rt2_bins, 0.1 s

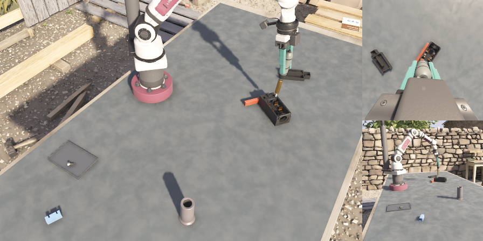R 465 -190 191, 14 -18 -97, -81 -59 0, 30. Camera -66 -1007 880, 13 67 -73, 98 -18 0

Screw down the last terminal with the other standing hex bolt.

0 129 116 128 128 128 128 254
